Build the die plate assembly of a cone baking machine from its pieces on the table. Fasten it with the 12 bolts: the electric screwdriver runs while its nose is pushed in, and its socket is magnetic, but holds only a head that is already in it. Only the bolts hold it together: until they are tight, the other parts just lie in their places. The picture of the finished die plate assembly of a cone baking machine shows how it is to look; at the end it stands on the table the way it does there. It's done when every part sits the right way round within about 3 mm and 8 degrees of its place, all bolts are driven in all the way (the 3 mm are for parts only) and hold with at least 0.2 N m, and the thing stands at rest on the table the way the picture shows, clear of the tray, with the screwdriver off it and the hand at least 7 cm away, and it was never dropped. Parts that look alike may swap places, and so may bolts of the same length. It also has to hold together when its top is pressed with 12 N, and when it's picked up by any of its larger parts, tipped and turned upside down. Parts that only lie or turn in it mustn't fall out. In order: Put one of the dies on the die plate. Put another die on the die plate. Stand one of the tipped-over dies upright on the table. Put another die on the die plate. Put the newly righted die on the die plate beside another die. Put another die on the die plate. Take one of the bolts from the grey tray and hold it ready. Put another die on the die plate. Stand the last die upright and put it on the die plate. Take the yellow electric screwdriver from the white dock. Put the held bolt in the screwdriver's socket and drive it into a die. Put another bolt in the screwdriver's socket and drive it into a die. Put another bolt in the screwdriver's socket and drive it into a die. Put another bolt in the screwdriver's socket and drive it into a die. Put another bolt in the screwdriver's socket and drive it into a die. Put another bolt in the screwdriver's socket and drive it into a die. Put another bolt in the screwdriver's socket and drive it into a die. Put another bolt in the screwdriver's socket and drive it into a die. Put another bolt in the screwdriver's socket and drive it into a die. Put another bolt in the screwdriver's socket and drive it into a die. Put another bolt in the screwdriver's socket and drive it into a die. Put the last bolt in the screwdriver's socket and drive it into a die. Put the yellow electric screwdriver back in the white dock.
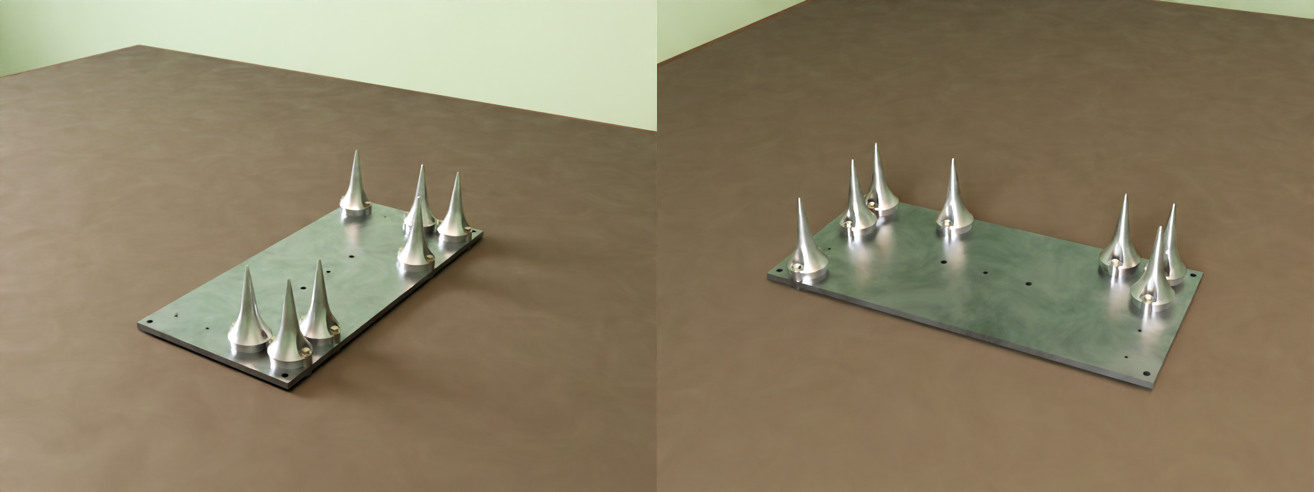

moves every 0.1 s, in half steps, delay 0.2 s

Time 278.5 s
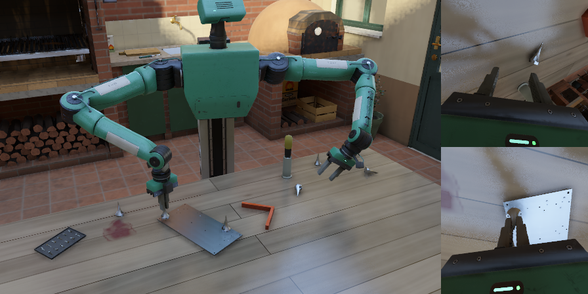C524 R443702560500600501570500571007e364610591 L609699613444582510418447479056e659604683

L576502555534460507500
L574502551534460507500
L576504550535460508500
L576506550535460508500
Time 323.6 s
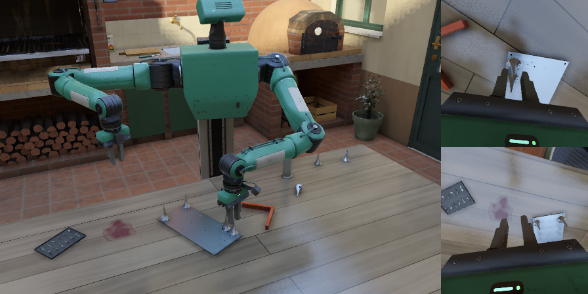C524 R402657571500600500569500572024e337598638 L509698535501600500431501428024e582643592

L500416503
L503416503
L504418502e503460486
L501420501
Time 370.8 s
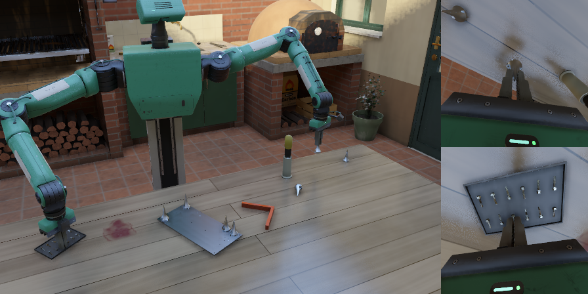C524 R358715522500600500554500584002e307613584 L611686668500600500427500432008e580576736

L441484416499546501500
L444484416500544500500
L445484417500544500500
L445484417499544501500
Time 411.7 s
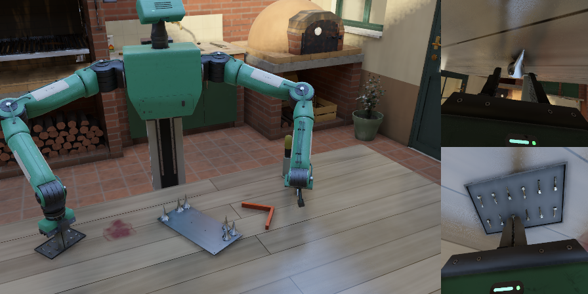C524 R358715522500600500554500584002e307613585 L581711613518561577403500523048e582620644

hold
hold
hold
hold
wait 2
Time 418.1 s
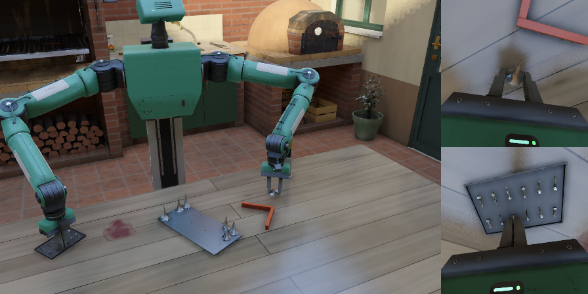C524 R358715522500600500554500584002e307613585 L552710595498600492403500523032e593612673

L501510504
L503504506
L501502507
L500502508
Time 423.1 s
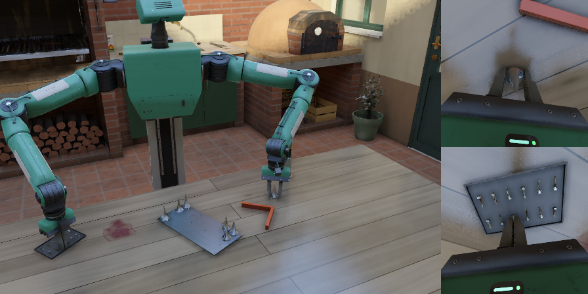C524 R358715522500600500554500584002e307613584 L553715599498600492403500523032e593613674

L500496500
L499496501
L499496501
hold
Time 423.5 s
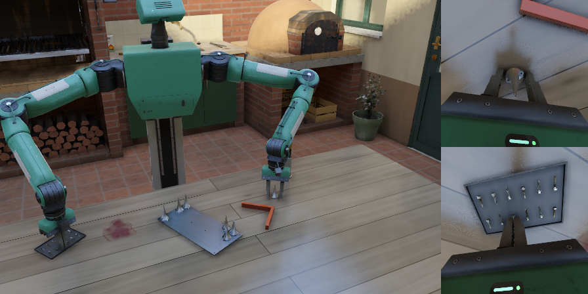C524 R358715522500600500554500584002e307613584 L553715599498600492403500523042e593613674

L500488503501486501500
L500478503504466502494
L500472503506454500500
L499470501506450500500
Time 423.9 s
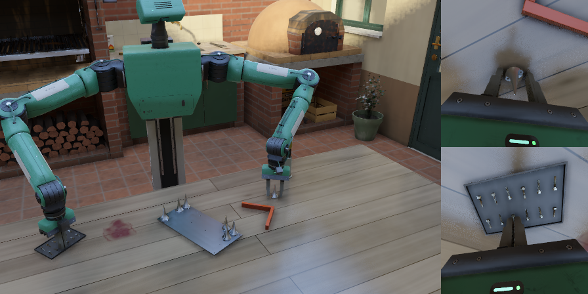C524 R358715522500600500554500584002e307613585 L553713599498600493401499515040e593613675

L499476501507448502500e500492492
L500482503507448502500
L500486503506452500500
L500490503504460499500
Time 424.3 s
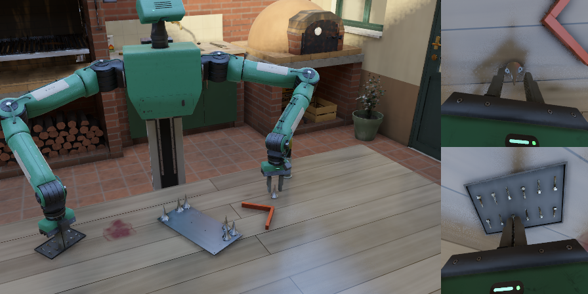C524 R358715522500600500554500584002e307613584 L553708599499600497403499477036e593612675

L499492501503476500500
hold
hold
hold
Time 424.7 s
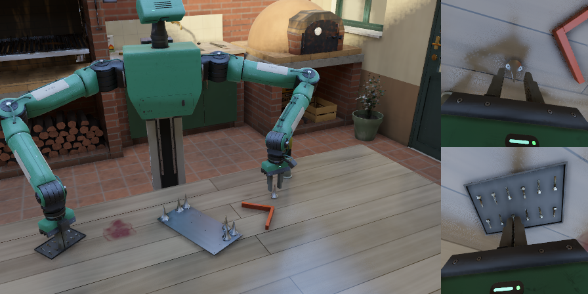C524 R358715522500600500554500584002e307613584 L553706599500600500411500454036e593612674

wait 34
L501498501500498500464
hold
hold
hold
hold
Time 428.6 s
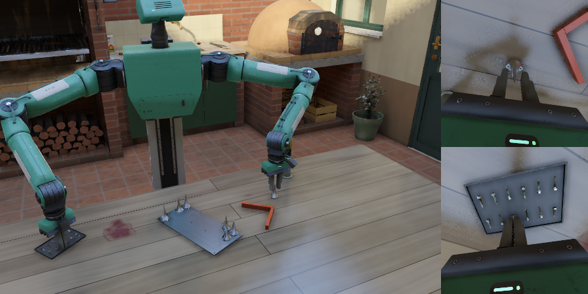C524 R358715522500600500554500584002e307613584 L553706599500600500412500453013e593612674

L499500501
hold
hold
hold
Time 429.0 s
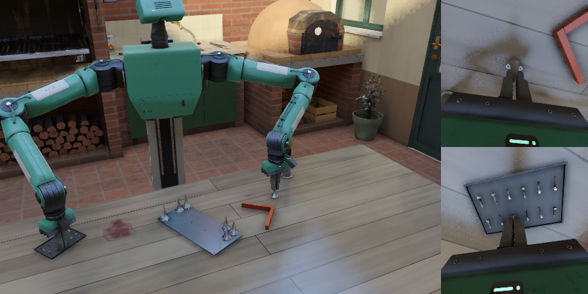C524 R358715522500600500554500584002e307613584 L553706599500600500412500453007e593612674

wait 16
L500486503
L498462504
L487448498
L466450490
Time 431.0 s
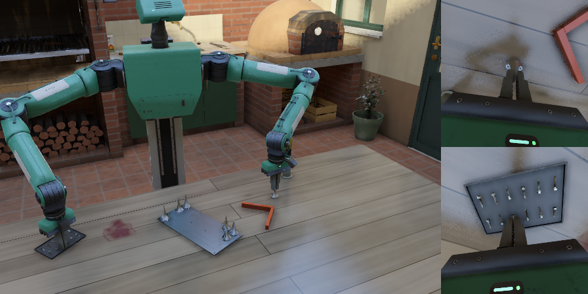C524 R358715522500600500554500584002e307613584 L553705600500600500412500453007e593611675

L444462478500496500500
L426476467500490500500e488506434
L417486463500488500500
L410490461500488500500
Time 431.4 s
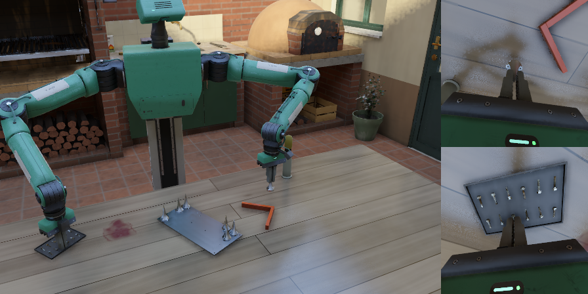C524 R358715522500600500554500584002e307613584 L546695597499600500412500452007e593610672

L408496462500490500500
L408498460500490500500e465520409
L408498460500488500500
L407494461500490500500
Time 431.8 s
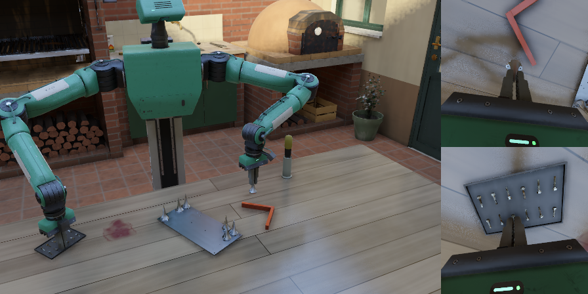C524 R358715522500600500554500584002e307613584 L527693589500600501417500445007e588614655

L405492462499490501500
L407492464499490501500e445516420
L408494462499488501500
L407492461500488500500
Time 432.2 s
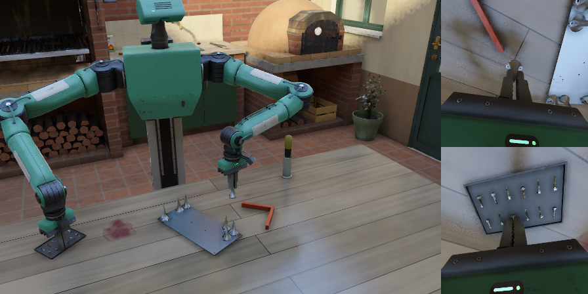C524 R358715522500600500554500584002e307613585 L506693580500600501422501438007e578619636

L411494463500490500500e432514427
L416498466499490501500
L435512473499492501500
L460532483
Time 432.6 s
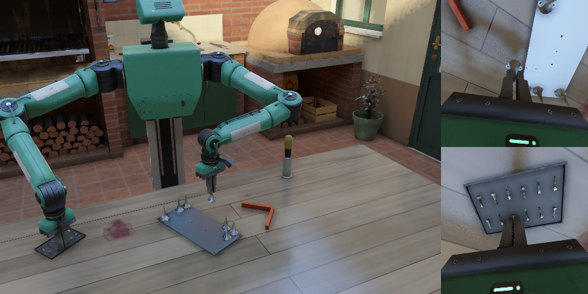C524 R358715522500600500554500584002e307613585 L486692571500600501427501431007e564622619

L482542492
L494538500
L500524503
hold
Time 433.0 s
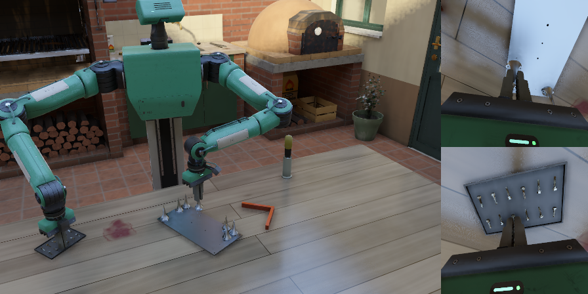C524 R358715522500600500554500584002e307613585 L475698567500600501430500429007e555627613

L501500501500498500500
hold
hold
hold
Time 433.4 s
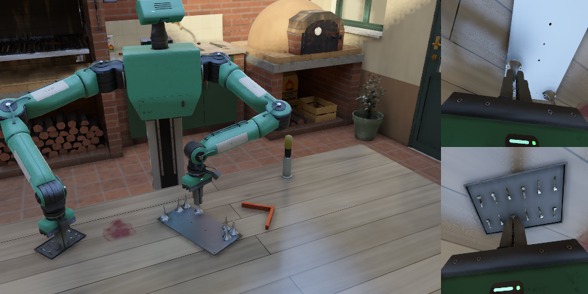C524 R358715522500600500554500584002e307613585 L475701567500600500430500428007e554629613

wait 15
L500502503499500499500e495494494
L498506504497500497500
L500504503
L501502504
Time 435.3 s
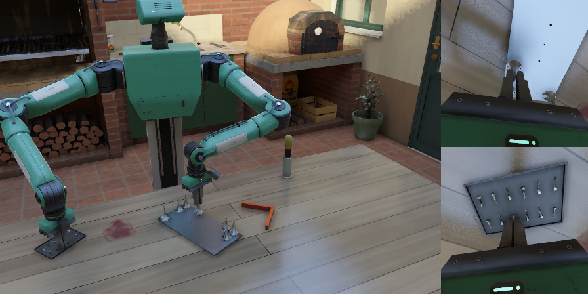C524 R358715522500600500554500584002e307613585 L475702567500600500430500428007e554628613

L501502504
L500502503
L501502501
L500502503
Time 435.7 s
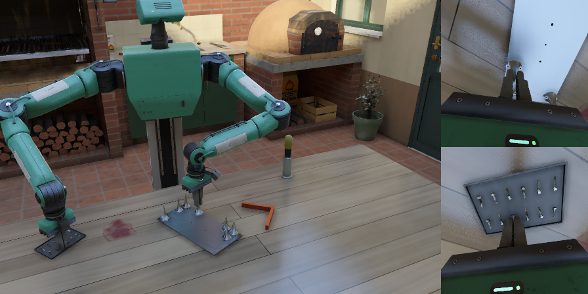C524 R358715522500600500554500584002e307613585 L475703567501600499430500428007e554628613

L500502503
hold
hold
hold
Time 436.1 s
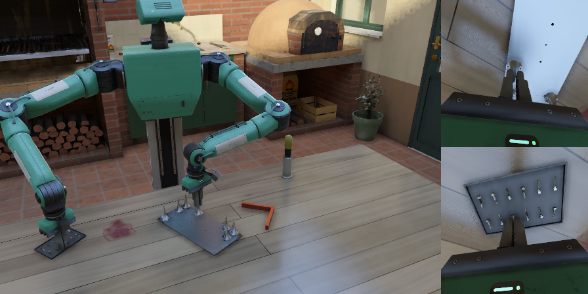C524 R358715522500600500554500584002e307613585 L475704567501600499430500428007e554629613

hold
hold
hold
hold
hold
hold
hold
hold
hold
hold
hold
hold
hold
hold
hold
hold
hold
L499500501
L499502501
L500502503500500500500
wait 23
L500502503500500500517
R504484502
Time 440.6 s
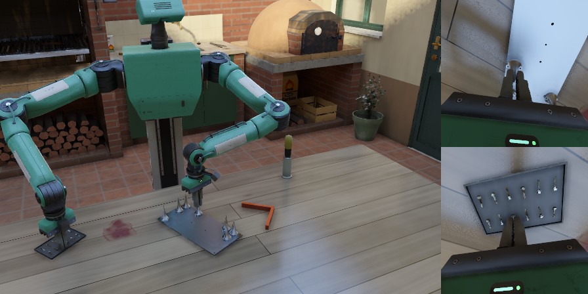C524 R358715522500600500554500584002e307613585 L475704567501600499430500428007e553629613

R510464505
R522456507502514496500
R538466511506532492500 L503496503
R545476510510548488500
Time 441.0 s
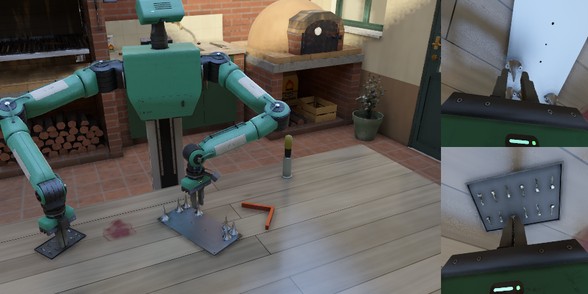C524 R359712522500600500554500584002e306612585 L475704567501600500430501428024e553629612

R546484512512558483500 L503494500
R548486510513564482500e506502495 L501476501
R549486512513564482500 L503456503
R555482512512564483500 L519448509500502500500
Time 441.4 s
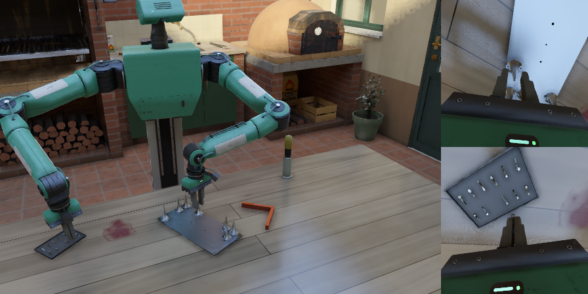C524 R368707524510599505578489561002e306612585 L475704567501600499430501428024e553629613

R558484512512564483500 L542450516500506500500
R560484512512564483500 L564458525500512500500e552466536
R560482512513566482500 L580466530500520500538
R558480509516564482500 L589472535501522501500
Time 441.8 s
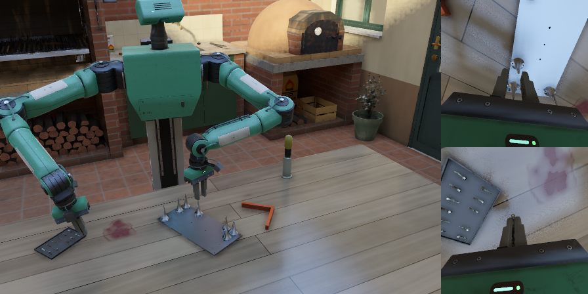C524 R379704526526596506595474515002e306612585 L479694569501600499429500430024e559624615

R556482511522562482500 L595474535503522500500
R556484513529558484500 L598474535501520499500e561466572
R557484515535556484500 L601476535500520500500
R558482512536556483500 L598476538500520500500
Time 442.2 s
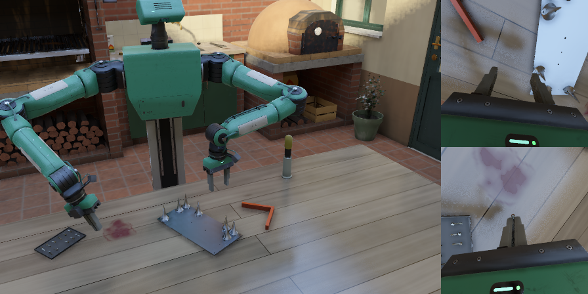C524 R392700528540592502586463466002e306613585 L498687575501600500419500442062e573617628

R558482512536556483500 L595474543500522500500
R558482512536554483500 L587472550501522499500
R558482512536554480500e513506491 L583474557501520499500e536470589
R556484511535554482500 L578474561501520499500
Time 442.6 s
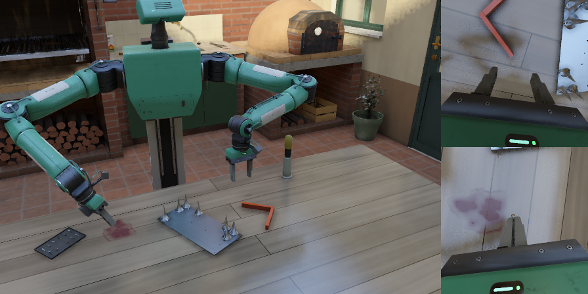C524 R405697530553585506558469424002e309615583 L520682583500600499410500456062e586610647

R555484509536554483500 L575472564500522500500
R546488509532546484500 L571472568500522500500
R535490508525536488500 L567472572501522499500
R521492505514522492500 L562472579501520499500
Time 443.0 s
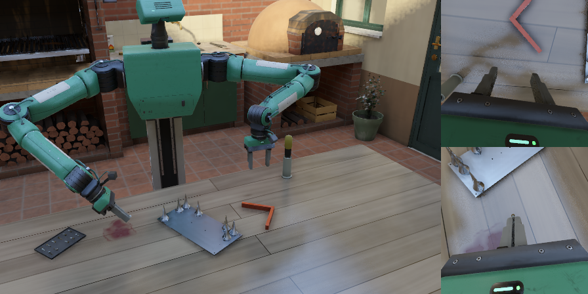C524 R418694532566575503517489402002e311616581 L537676596500600499404500471062e593604669

R507494502504510496500 L561472580500520500500
L558472583500520500500
L550474587503520500500
L549474585503522500500
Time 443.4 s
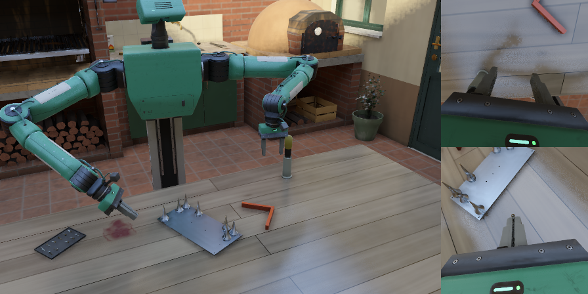C524 R423692533571570499499500400002e312617581 L552670612500600499401500487062e595600694

L549476583500522500500
L548486581500522500500e466490599
L547498577501522499500
L536522559501514499500
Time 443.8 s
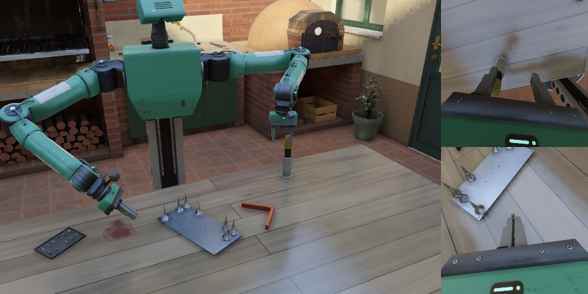C524 R423692533571570499499500400002e312617581 L564665631499600500400499503062e590595720

L523548539
L512564519500502500500
L503568506
L499560501
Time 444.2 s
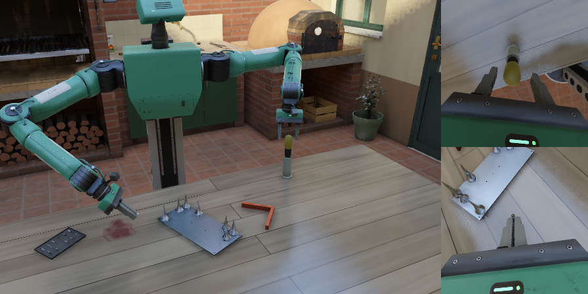C524 R423692533571570499499500400002e312617581 L572670644500600500401500514062e584593734

L497544503
L497526503
hold
hold
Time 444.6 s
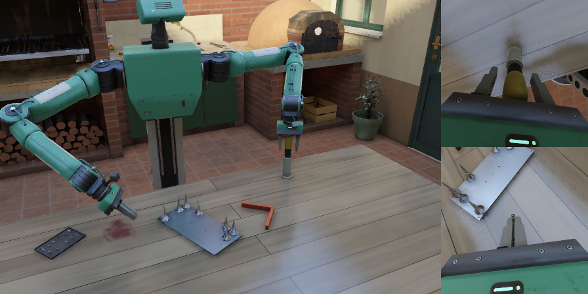C524 R423692533571570499499500400002e312617581 L573683644499600500401499514062e586593730

hold
hold
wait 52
L499498501500500500496
L499502501
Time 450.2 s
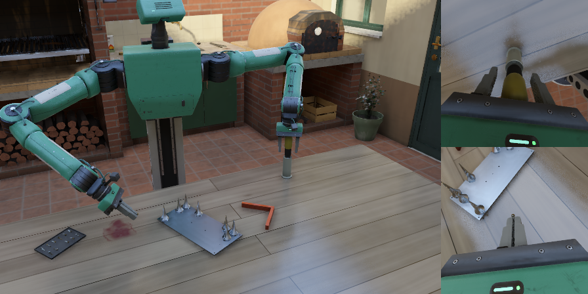C524 R423692533571570499499500400002e312617581 L573684644500600500401500514062e586593729

L499506501500500500493e502508496
L498506504
L498506504
hold
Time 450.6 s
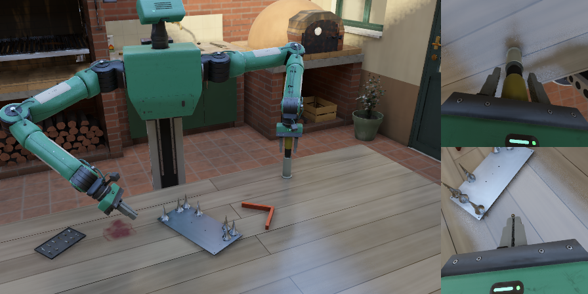C524 R423692533571570499499500400002e312618581 L573685644499600500401499514051e586593729

hold
L500500500500500500493
hold
hold
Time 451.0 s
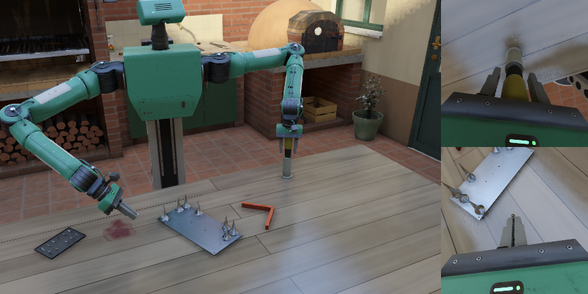C524 R423692533571570499499500400002e312618581 L573686645499600500401499514050e586594729

L499500501500500500460
L499500501500500500460
L499500501500500500466
hold
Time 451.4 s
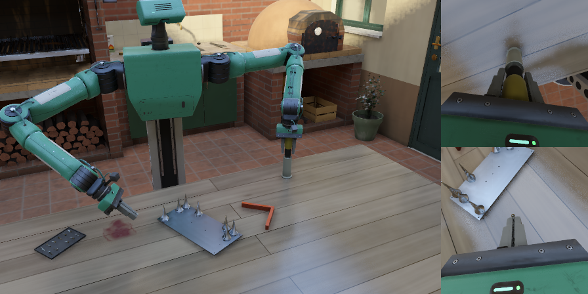C524 R423692533571570499499500400002e312618581 L573686644500600500401500514034e586594729

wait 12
L499494501
L496470501
R499498501 L496444501
L497426503
L499422501
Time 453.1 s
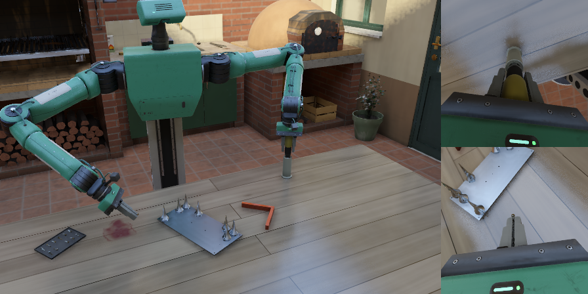C524 R423692533571570499499500400002e312618581 L573682644499600500401499514034e586594730

L499424499
L492426494e497510506
L477428484500502503500
L459438470500504506500
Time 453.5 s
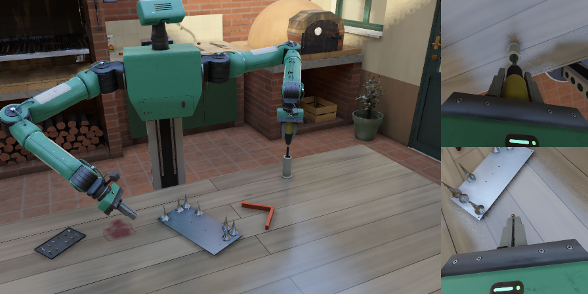C524 R423692533571570499499500400002e312618581 L572666644499600500401499514034e583592735

L441462454498508507500
L426484441498512510500
L418496435498512513500
L418500435498512515500
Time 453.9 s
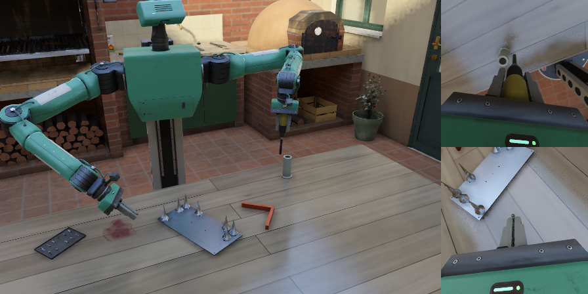C524 R423692533571570499499500400002e312618581 L562655636495600500402495519034e586595729

L419500433497512514500e528512398
L419500430497512514500
L419500430498512513500e516512390
Re503502497 L418498432498510513500
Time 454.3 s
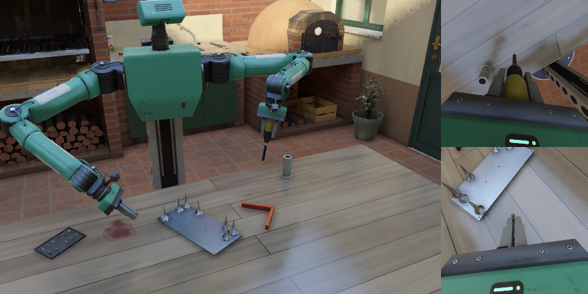C524 R423692533571570499499500400002e312618581 L544656621485599500405486528034e593599708

L416496433497510514500e503514391
L418496435495512513500
L419492436497512511500
L418498437498512513500
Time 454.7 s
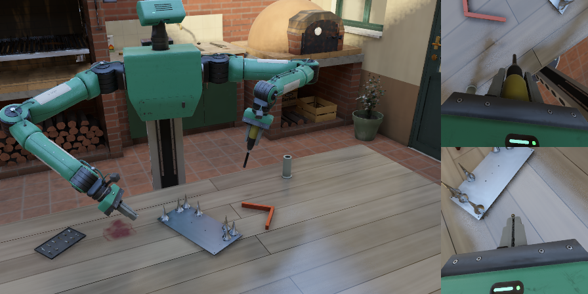C524 R423692533571570499499500400002e312618581 L526656606475597500410477536034e595603684

L418498435495510513500e478514400
L418500435494510514500
L418498435494510514500
L418496435494510514500e464514411
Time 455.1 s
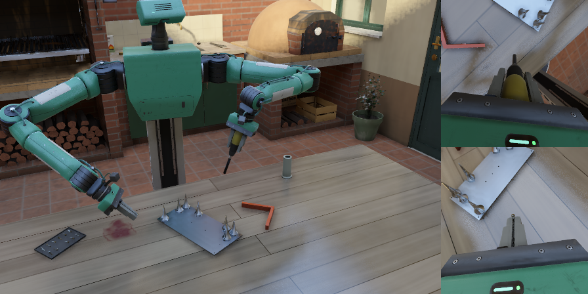C524 R423692533571570499499500400002e312617581 L508656591466594501416470544034e591605661

L416496433492510512500
L418498432492510512500
L419500430492510512500
L421500429492510512500
